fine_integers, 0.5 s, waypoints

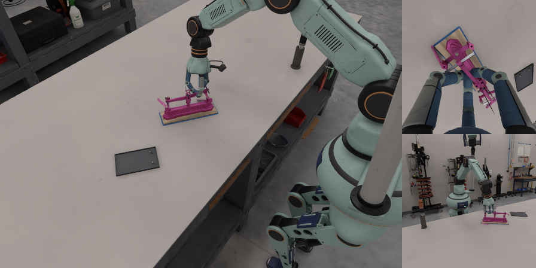R 558 50 90, -11 23 -97, 15 97 22, 0, tips 0 -9 142, 10 6 144, -4 0 140. Base. Camera -14 779 836, 42 -55 -73, -80 -60 -1
55766,5006,8985,-2012,-29876,-3439,27,0,-868,14243,1008,556,14438,-421,-7,13996,0,0,0

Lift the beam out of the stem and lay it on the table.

55795,4988,9020,-2037,-29882,-3459,2278,0,1178,12800,-2080,-1238,11640,1934,-1079,11938,-4,1,2
